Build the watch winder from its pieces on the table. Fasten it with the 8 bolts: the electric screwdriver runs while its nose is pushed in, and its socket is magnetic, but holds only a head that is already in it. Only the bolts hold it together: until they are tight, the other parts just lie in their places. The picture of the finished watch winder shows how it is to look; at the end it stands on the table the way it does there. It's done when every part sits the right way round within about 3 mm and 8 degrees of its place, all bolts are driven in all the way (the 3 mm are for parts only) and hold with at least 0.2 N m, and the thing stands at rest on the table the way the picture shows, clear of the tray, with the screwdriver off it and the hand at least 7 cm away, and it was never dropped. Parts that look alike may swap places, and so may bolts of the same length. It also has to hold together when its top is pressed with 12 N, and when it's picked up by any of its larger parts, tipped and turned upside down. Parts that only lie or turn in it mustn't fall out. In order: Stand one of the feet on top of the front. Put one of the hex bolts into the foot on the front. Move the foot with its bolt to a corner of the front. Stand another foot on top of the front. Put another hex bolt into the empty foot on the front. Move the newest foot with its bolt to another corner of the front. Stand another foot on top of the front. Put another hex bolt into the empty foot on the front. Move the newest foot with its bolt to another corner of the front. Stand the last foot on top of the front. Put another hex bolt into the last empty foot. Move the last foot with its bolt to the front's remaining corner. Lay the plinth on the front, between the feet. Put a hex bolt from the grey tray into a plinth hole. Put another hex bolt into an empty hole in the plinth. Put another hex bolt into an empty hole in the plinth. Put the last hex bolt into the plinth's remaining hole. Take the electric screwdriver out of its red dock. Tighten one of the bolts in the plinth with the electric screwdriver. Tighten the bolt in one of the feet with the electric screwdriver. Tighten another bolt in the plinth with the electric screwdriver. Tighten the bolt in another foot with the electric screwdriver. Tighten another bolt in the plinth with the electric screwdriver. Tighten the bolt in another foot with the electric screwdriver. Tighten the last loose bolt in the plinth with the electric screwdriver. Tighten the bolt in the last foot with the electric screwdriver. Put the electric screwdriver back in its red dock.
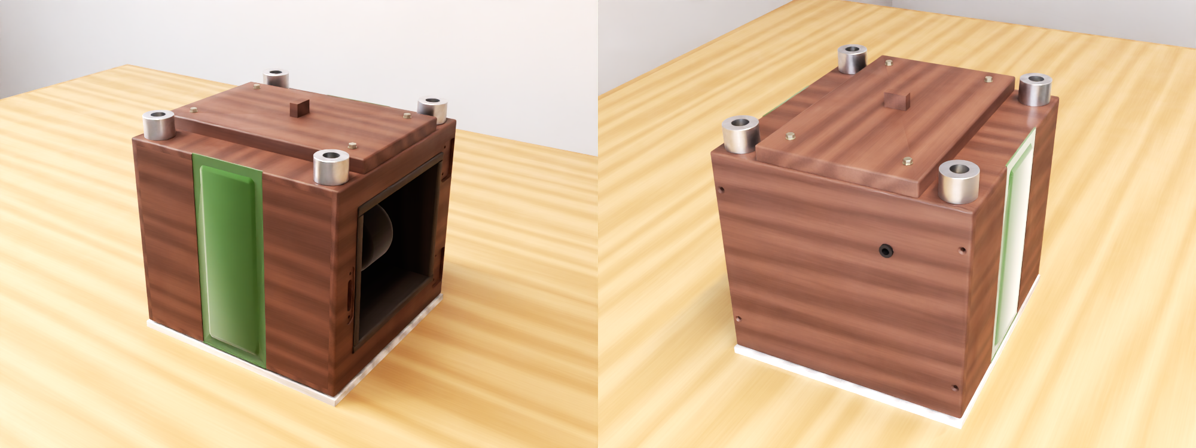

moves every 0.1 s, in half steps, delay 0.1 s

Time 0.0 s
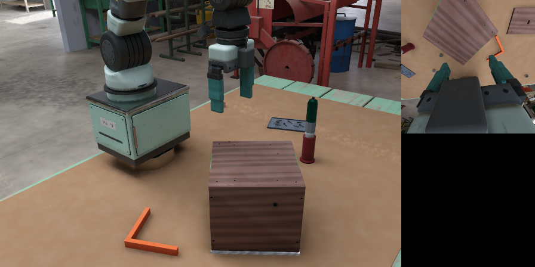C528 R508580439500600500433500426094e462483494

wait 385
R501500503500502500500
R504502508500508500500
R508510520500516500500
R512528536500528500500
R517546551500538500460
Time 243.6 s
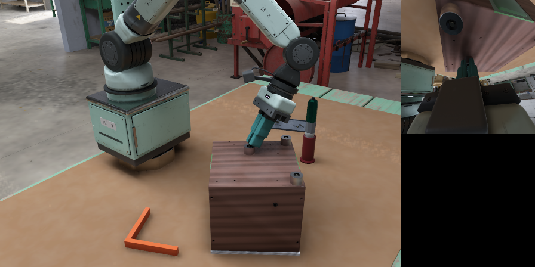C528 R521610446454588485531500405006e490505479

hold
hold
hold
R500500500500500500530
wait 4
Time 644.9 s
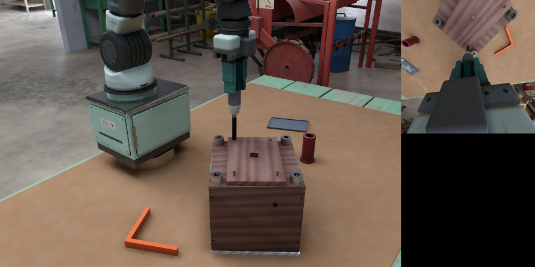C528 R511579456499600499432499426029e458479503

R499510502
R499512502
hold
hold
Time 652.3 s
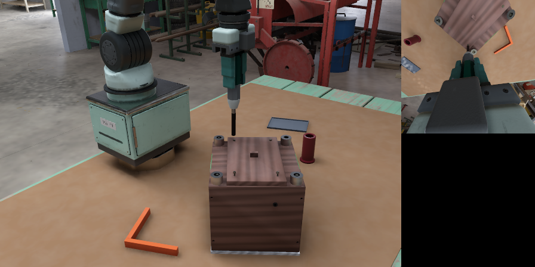C528 R510574456500600500432500426029e457479504

R466494494
R476506495
R490510498
hold
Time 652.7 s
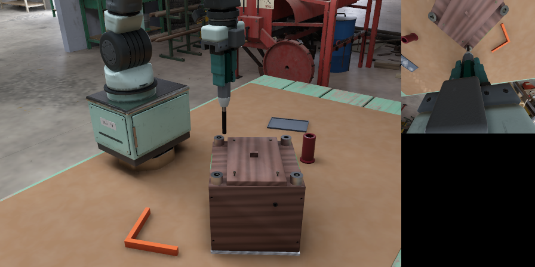C528 R505574455500600500432500426029e453477506

hold
R500498500
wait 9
R497500503
R493500506
R493500508
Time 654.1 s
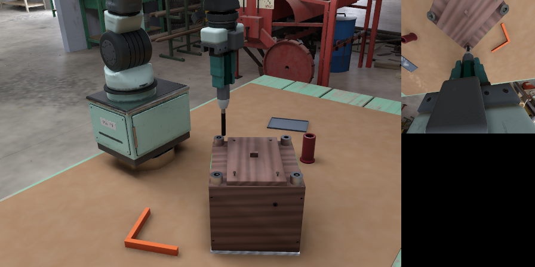C528 R504575455500600500432500426029e453477506

R493500506
R493502506
R493502506
R493502506
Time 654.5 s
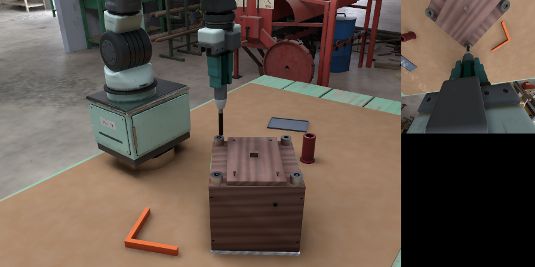C528 R503575457500600500432500426029e452477507

R495502507
R496504505
R499506502
R500508500
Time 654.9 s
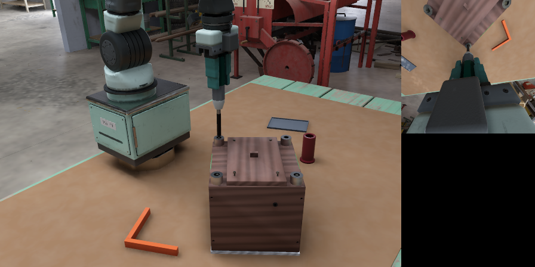C528 R502576458500600500432500426029e452477508

R500508500
R500508500
R500498500
hold
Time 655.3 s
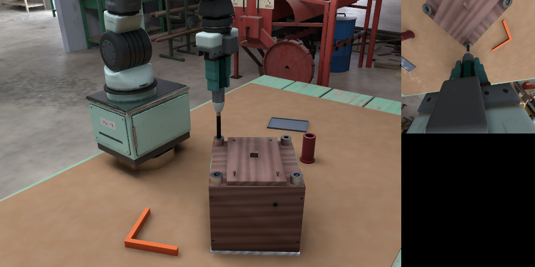C528 R502578458500600500432500426029e452477508

hold
hold
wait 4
R497500501
hold
